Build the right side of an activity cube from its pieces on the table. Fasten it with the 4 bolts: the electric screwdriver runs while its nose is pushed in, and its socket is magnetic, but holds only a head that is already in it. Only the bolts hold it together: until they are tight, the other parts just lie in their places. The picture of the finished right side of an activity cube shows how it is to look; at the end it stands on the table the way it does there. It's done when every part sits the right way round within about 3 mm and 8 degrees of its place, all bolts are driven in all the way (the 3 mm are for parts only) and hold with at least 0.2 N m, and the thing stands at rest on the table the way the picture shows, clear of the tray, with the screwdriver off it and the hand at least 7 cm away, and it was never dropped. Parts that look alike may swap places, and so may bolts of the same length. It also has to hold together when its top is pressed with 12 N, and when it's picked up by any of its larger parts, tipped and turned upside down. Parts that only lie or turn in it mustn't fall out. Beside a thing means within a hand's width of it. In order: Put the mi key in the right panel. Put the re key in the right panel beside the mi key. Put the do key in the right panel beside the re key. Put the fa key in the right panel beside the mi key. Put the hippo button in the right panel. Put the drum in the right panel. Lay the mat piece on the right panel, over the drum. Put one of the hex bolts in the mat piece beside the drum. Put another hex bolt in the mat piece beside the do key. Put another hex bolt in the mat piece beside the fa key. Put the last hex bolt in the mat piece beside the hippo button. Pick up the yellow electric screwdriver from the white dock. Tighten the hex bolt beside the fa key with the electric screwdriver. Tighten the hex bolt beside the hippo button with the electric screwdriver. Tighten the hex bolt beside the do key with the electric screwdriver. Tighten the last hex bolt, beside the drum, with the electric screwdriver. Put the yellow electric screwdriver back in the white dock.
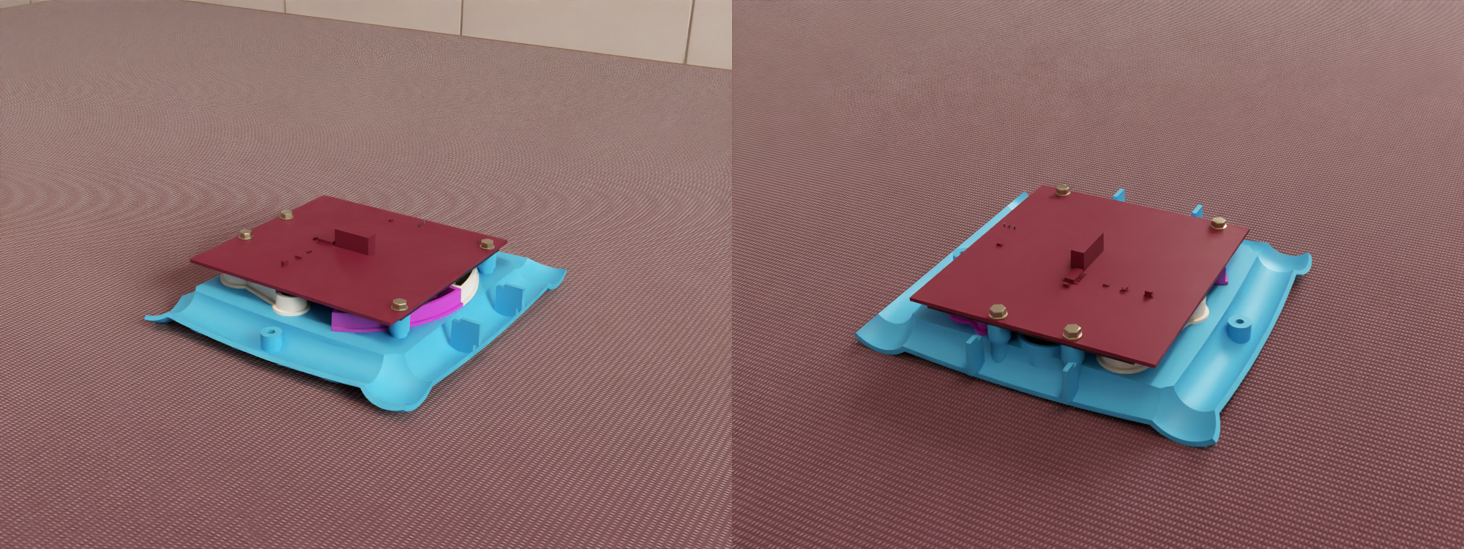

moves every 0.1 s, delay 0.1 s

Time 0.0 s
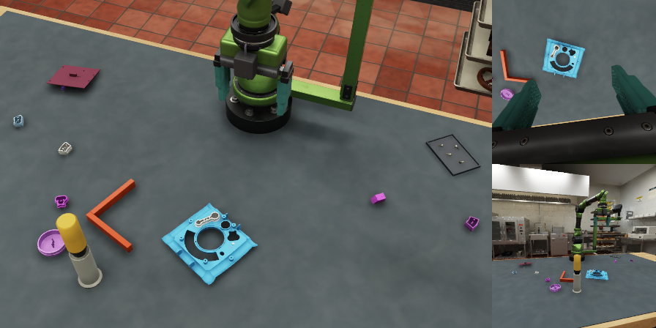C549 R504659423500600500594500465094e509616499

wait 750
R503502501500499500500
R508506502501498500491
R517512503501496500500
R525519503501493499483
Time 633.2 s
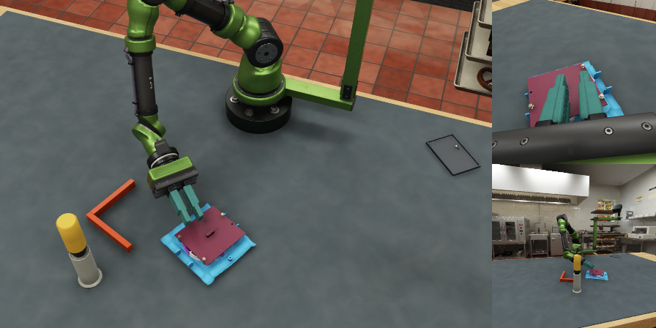C549 R477730412548530418416491447017e454642489

R550485515502482515500
R550487515501480516500
R549490516500479516500
R550491517500478516500
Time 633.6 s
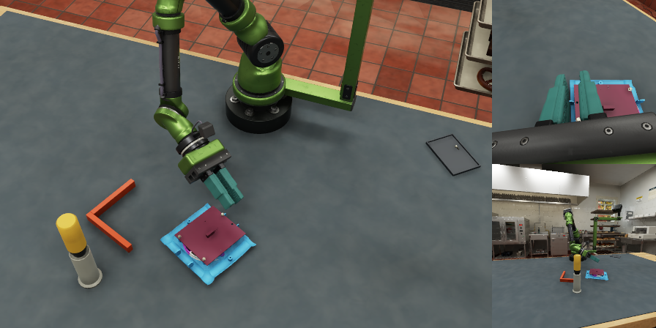C549 R498724419560545433437475427017e470629489

R550491518500477516500
R550492519499476516500
R549494519497476516500
R549497519497475516500
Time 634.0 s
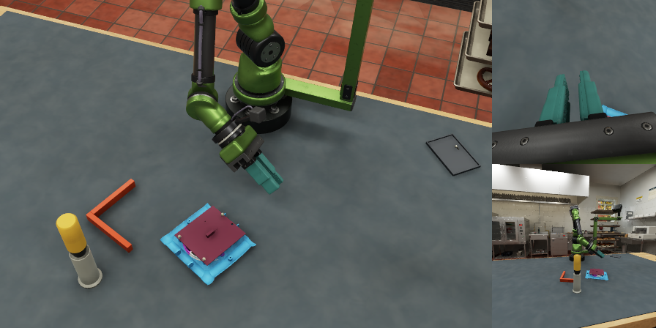C549 R520721427566560455473463411017e488620492

R549497519496474516500
R549496520496473516500
R549496520495473515495
R549498519495472514500
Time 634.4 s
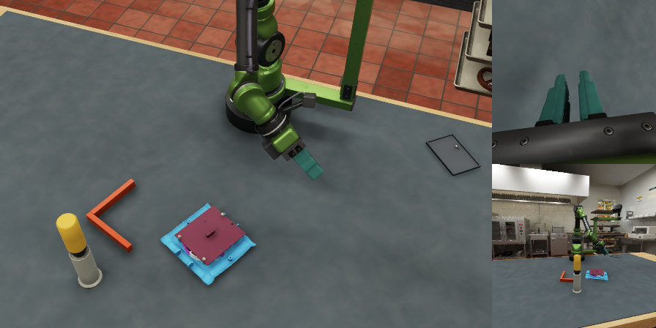C549 R541719435563574476518456412017e502616497

R549500519495472514500
R548502520494472514505
R547504521494472513500
R547506520494472512500
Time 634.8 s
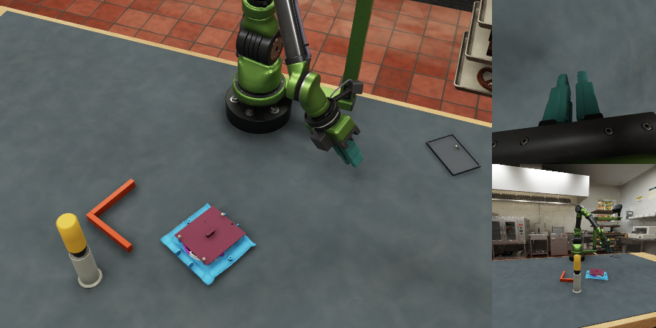C549 R562720444552585494561458433012e509616498

R546507519494473511500
R545507519494473510500
R544507520494473510500
R543509520494474510500
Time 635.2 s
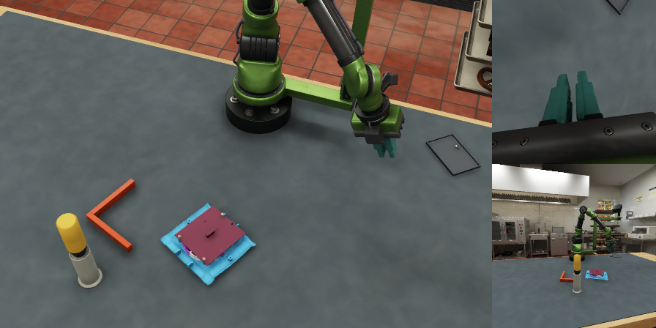C549 R581723452537593505588466467012e512618487

R542510520494474510500
R541509521494474509500
R541509523494474509500
R543512524494475508500
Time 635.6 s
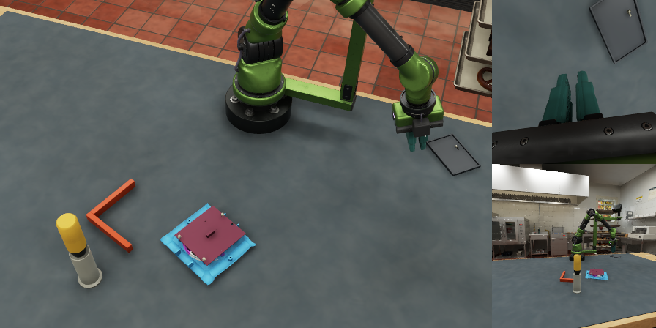C549 R599727461521598508598479506012e525624477

R544514524494476508500e544526485
R543516524494477507500e543533482
R541516522495479506500e541536485
R536513519496481505500e537534490
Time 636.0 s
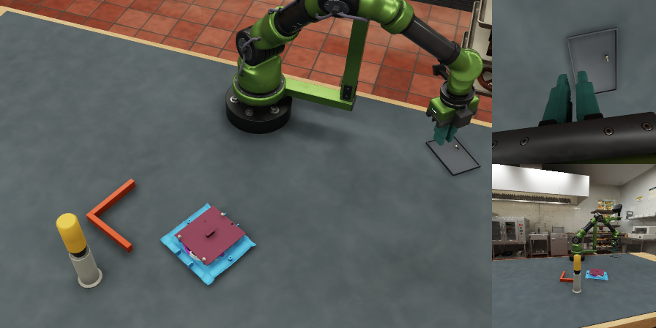C549 R618733471506600504591492541012e544635471

R528510515496485504500e529531493
R519508510497490503500e519525492
R511505506499494502500e511518493
R505502503
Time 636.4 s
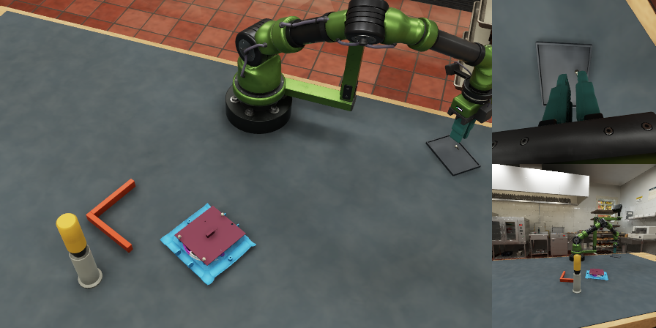C549 R629737477499600500581500558012e557649467

hold
hold
hold
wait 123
R500500500499500500497
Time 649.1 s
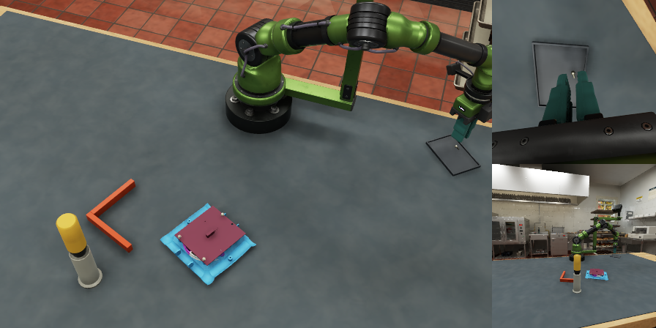C549 R629737478499600500581500559012e558651466

R499502500499500500507e499503496
R499505500
R498509501
R496511503500501499500e499506493
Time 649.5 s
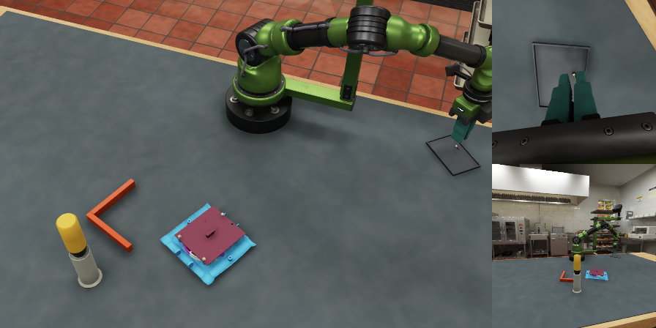C549 R629739478499600499581501559009e558652465

R496511503
R496511502e499508492
R498508501
R499505500e500507494
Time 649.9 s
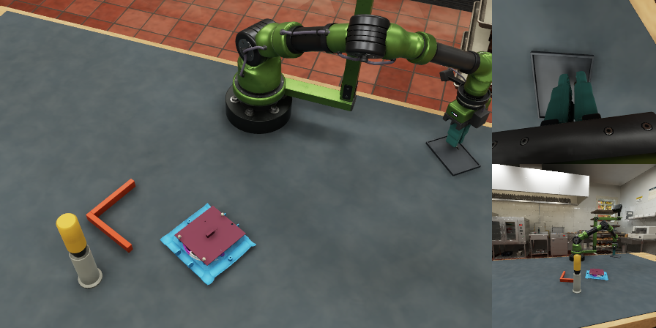C549 R627743479500600500581500558009e558654463

hold
R500501500
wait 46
Re500503498
R501500501
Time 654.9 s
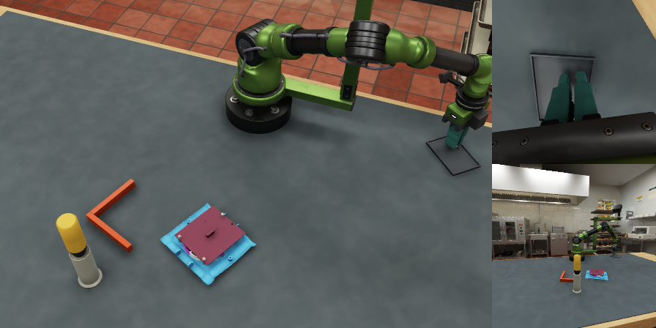C549 R627744479500600499581500558009e558656461

Re500506496
R501500502
hold
hold
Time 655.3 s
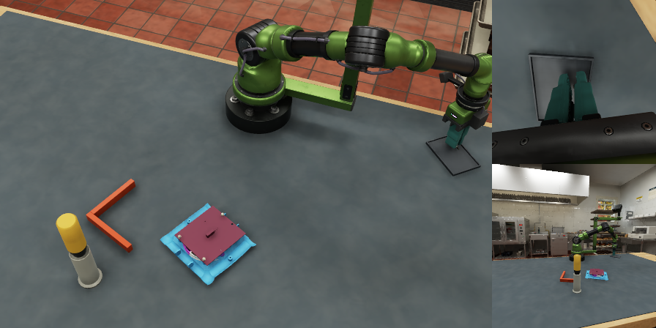C549 R628744479500600499581500558009e558658460

hold
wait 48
R500502500e500505497
R500505500
R500505499e501508495
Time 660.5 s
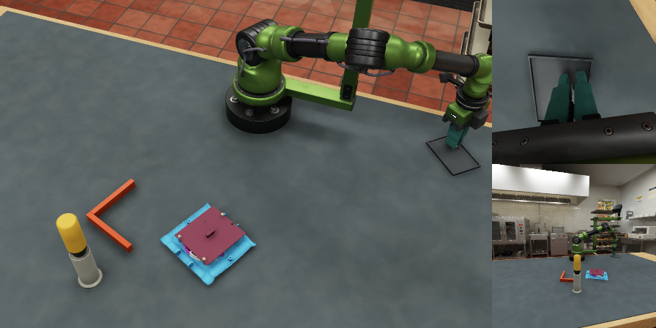C549 R628745479500600499581500558009e558659459

R500504499
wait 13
R500501500500500500497
hold
hold
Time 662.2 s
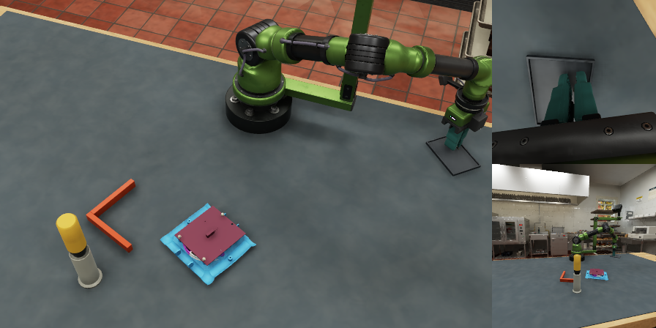C549 R628746479500600500581500558009e558661458

hold
R499501500500500500497
hold
hold
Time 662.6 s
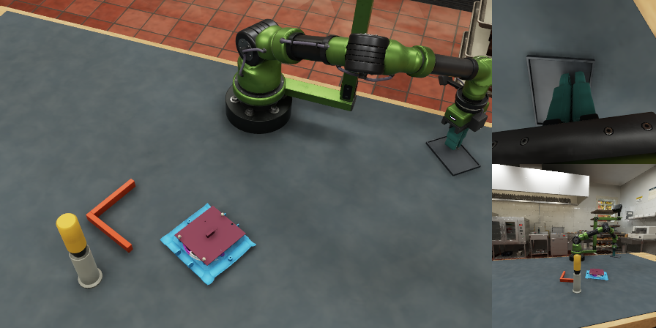C549 R628746479500600499581500558006e558661458

R500501500
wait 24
R499499500
R498496499500500501500e498501498
R494492496499499502500
R487489491497498503500
R476487486495497504500
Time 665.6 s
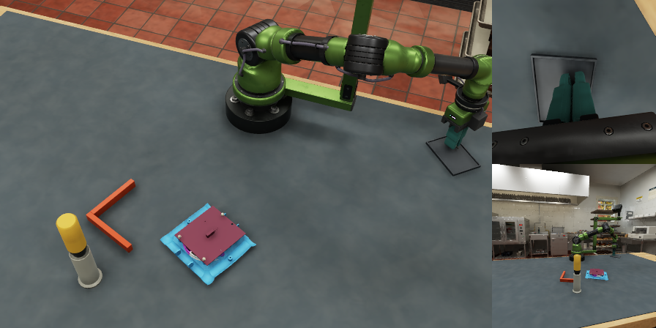C549 R626744478499600499581502559006e557660458

R464487481493496507500
R455488476492495509500
R452490475492494511500
R451491474493494513500e479481501
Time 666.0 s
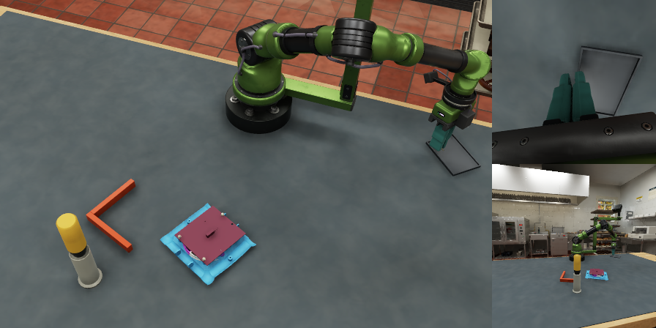C549 R612739470490599489577514563006e549651458

R450490474494494514500
R449491475496495515500
R449492474497495516500
R449493474499496517500
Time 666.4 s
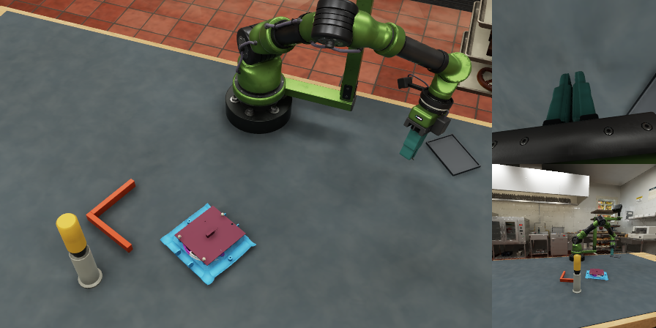C549 R591735459473594479566534567006e540643459

R450494475501496518500e487493501
R449495476503496518500
R447495476504497519500
R447494477506498519500
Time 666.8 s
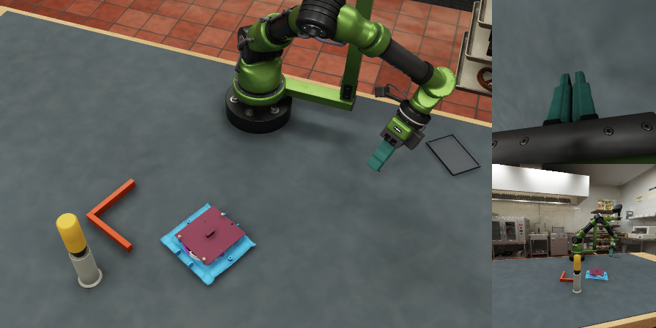C549 R569732449452585478552548571006e533639460

R448493477508498518500
R449494477510499517500e489500495
R449495479512500517500
R448496481514501517500
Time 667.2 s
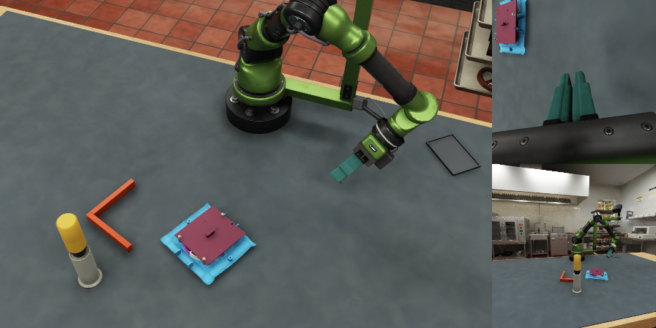C549 R547730439432572485537551578006e529637459

R448495480515501516500
R449495479516502515500
R452496479518503514500
R453498480520504513500
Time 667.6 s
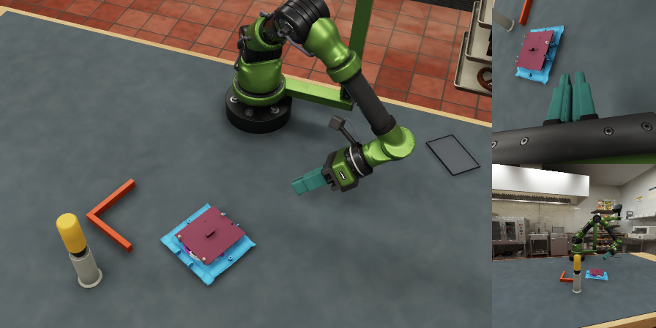C549 R525728430417556501528539588006e526639456

R452500480521505512500e496520482
R453502480521505510500
R458505480519506509500
R466507483516505507500
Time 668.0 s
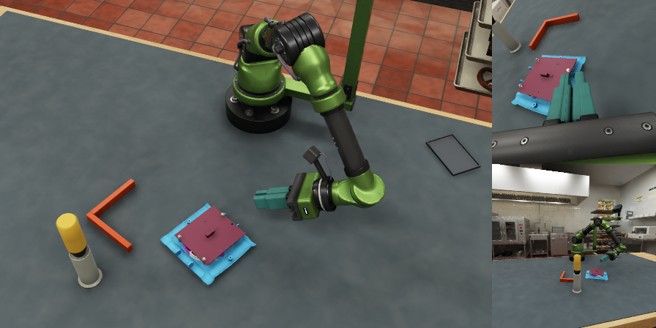C549 R504728422410537522530516594006e524647449

R475510488512503504500
R484511493508502502500
R492510497
R498507500
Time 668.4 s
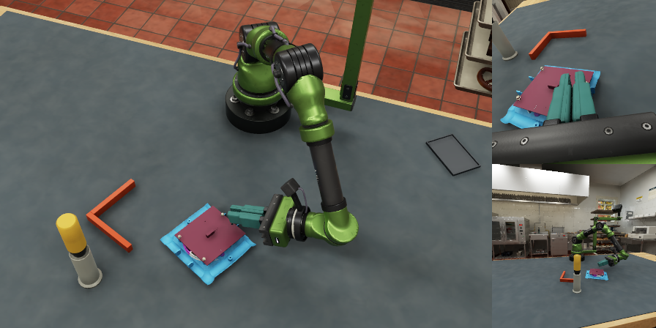C549 R493731416409525534535501594006e525657442

hold
hold
hold
hold
hold
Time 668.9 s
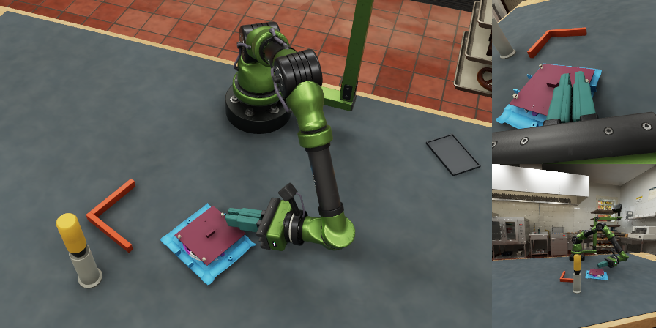C549 R492733416409525534535500594006e524659442

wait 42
R500501500
R501503501
R501504502
R500504503
R500504502
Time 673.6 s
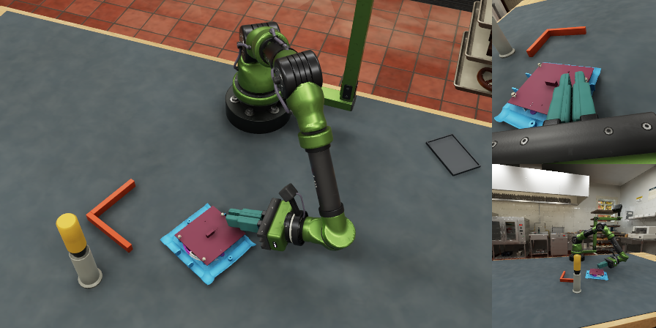C549 R493734417409525534535500594006e525659441

R500503501
hold
R500501500
hold
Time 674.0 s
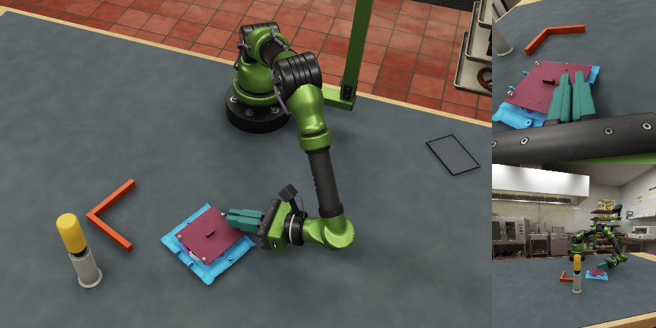C549 R493735417409525534535500594006e524660441

hold
hold
hold
hold
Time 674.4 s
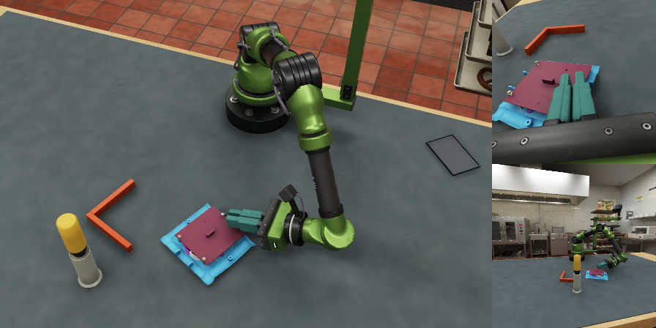C549 R493736417409525534535500594006e524660441

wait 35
R501499499
hold
R501499499
hold
